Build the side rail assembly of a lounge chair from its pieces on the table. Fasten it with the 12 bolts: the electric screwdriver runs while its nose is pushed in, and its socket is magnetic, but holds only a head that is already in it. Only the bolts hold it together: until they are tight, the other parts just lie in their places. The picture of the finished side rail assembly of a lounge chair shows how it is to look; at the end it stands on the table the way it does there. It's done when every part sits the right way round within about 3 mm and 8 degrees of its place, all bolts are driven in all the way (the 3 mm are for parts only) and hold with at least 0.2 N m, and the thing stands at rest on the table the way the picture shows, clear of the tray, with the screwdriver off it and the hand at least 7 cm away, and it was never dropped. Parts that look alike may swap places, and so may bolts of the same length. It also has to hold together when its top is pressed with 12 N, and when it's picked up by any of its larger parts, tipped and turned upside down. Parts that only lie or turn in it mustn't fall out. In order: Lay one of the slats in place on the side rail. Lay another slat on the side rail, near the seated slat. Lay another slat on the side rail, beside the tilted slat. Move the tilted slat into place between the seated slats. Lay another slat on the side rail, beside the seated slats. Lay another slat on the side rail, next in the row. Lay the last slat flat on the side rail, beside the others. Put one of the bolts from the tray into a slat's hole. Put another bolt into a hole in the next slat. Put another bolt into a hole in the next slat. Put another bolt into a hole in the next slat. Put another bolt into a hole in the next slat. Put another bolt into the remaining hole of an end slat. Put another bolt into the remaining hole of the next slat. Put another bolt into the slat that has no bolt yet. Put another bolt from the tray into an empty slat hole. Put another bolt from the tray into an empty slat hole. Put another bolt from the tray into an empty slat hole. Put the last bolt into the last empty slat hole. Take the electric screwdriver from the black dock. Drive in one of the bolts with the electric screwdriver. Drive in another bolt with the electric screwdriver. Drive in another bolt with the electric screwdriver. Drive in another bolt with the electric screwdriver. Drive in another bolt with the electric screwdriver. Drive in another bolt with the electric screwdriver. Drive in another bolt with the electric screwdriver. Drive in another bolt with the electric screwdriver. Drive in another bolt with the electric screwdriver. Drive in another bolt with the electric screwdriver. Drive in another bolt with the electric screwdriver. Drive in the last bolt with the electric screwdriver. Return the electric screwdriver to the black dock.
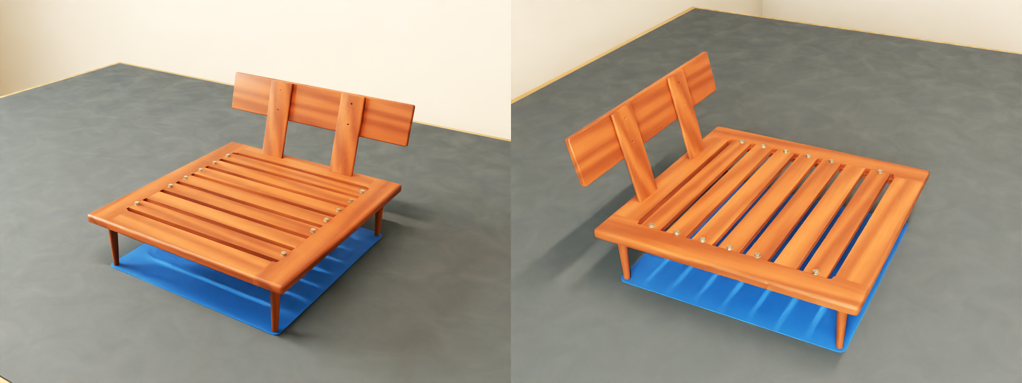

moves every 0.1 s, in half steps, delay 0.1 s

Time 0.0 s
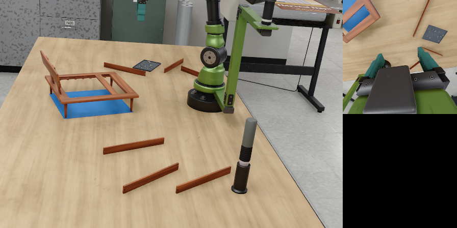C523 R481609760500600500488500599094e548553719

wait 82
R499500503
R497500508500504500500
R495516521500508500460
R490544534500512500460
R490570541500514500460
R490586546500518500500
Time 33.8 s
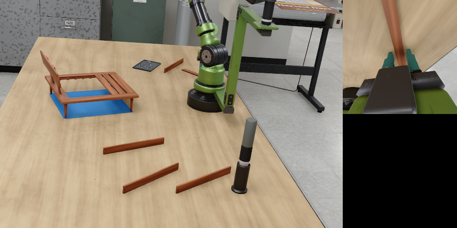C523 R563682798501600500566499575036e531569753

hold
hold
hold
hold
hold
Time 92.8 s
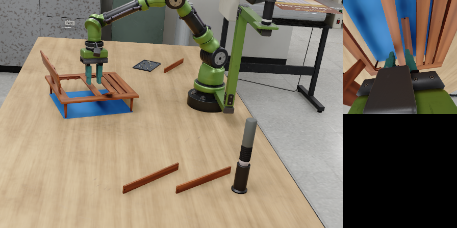C523 R446659681505599490590500544035e515570690

R549494455470502486500
R550490457470500486500
R544490462473500487500
R536498468478500489500
R522506477485500492500
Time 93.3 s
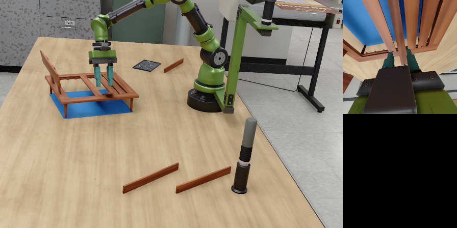C523 R459657670516592465590500543036e518566694

R512512487490500494500
R504510495494500496500
R502506499
hold
hold
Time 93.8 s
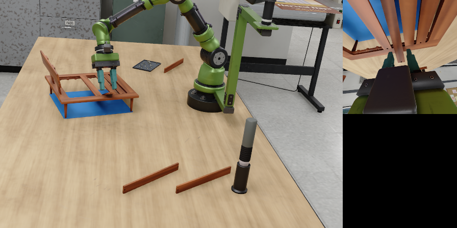C523 R461659667520589459590500543036e516567694

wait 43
R498506496
R498514492
R500516491
R503514492
hold
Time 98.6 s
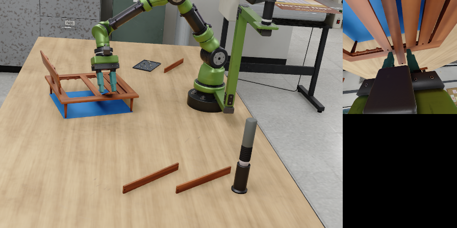C523 R461661666520589459590500543036e515568693

hold
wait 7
R500500500500500500464
hold
hold
hold
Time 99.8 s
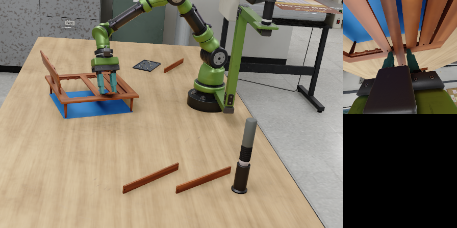C523 R461662665520589459590500543025e515568693

hold
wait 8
R499496503504500503500
R498492505506500504500
R496492509512500505500
R493496513518500509500
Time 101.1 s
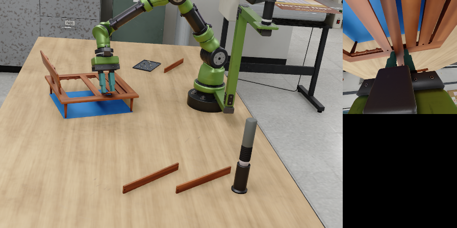C523 R461661666518591462590500543023e517567693

R492496515521500510500
R492496515523500511500
R494498514523498511500
R494498514522500511500
R494498514521500510500
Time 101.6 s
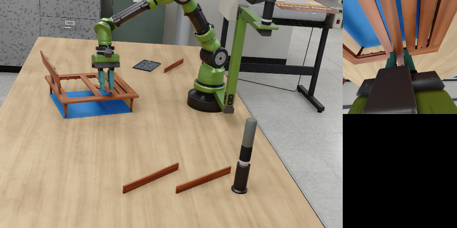C523 R459660670509598481590500543023e522566689

R496496513521500510500
R495498516518500509500
R492500520512500505500
R490504521505500502500
R491506518
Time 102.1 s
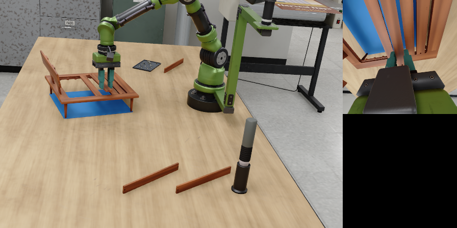C523 R457660675502600496590500543023e524565686

R495504512
R497502504
hold
hold
hold
hold
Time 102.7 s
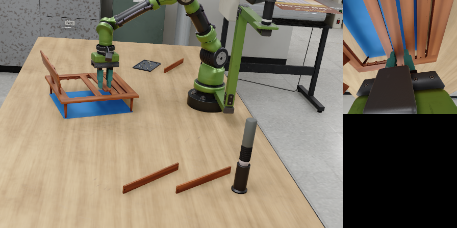C523 R456660677502600496590500543023e523566687

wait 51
R500502500
R501506497
R501510497
R499512498
R500510500
R501506502
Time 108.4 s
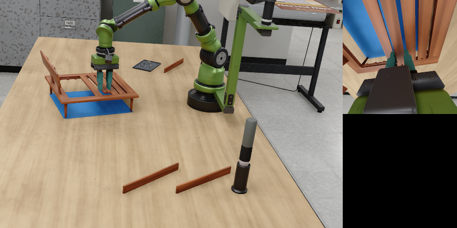C523 R456663676502600496590500543023e522566686

R499502503
R496502506
R495502507
R498502505503500501500
R497504504
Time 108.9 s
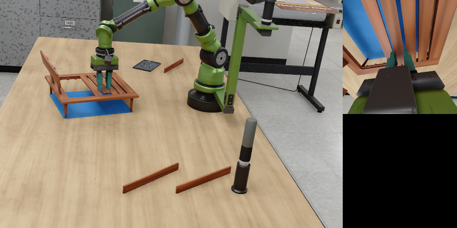C523 R456663677502600497590500543023e521567686

R497504504504500503500
hold
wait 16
R500498504
hold
R500500504503502501500
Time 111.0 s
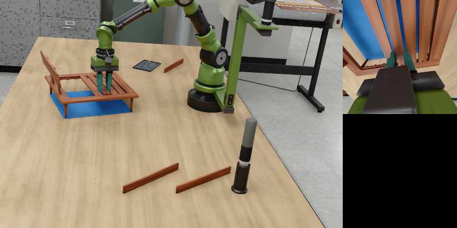C523 R456664677501600498590500544023e522567686

hold
hold
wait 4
R497498504503502501515
R497498504503502501506
hold
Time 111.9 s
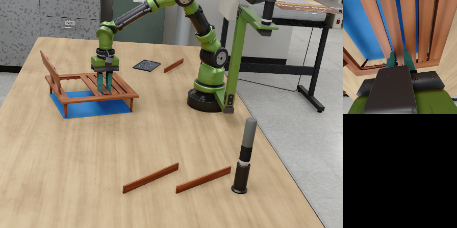C523 R455664678501600499590500543030e522567686

R501500502500500500500
hold
hold
hold
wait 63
R500494500
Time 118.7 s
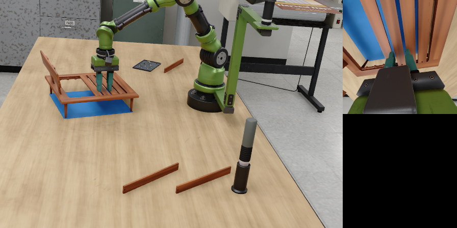C523 R456664678501600499590500543029e522567686

R500480500500502500500
R503466505
R513462529500506500500
R525466553500510500507
R534476570500512500500
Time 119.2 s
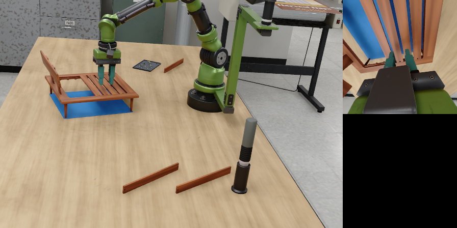C523 R458656684500600499592500539029e527562690

R539484581502514499500
R543490588502516499500
R545494592500516500500
R545496594500514500500
R546498595502514499500
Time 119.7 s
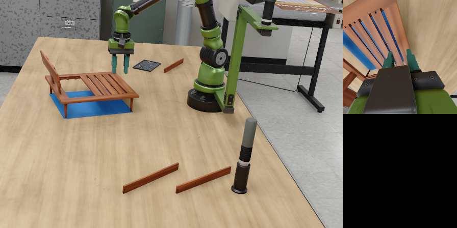C523 R470653708500600498597501526036e536556701

R545500594502516499500
R544502590502518499500
R544504590502516499500
R545504592500516500500
R544504594500518500500
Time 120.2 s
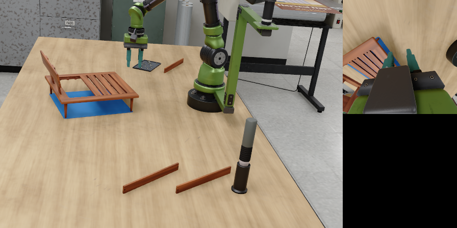C523 R483654733500600499599500511036e543553709

R541504594502518499500
R540506592502516499500
R542506591502516499500
R542506591502516499500
R542506591500516500500
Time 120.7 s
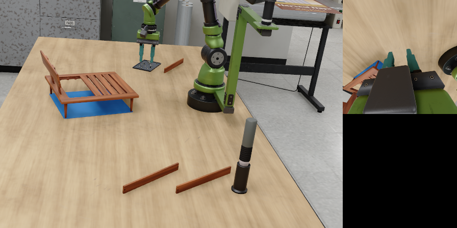C523 R494655758500600500600500495036e540554714

R544508590500518500500
R544510590502518499500
R542510591502516499500
R540510592502516499500
R542514591502516499500e454528546
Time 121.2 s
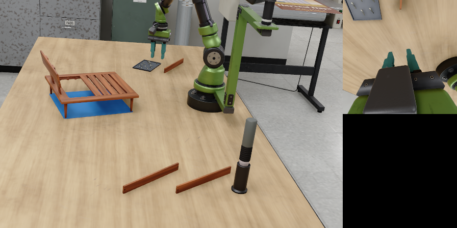C523 R506658783501600500598499479036e529558722

R542520591503516501500
R544524590503516501500
R545526589502514499500
R545532585500514500500
R543536579500514500500
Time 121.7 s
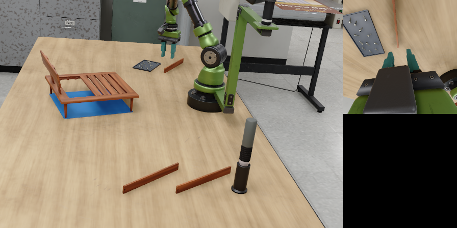C523 R518665807501600500594499465036e520568740

R534540570503512501500
R522542556503510501500
R512546532
R507544510502504499500
R513530498
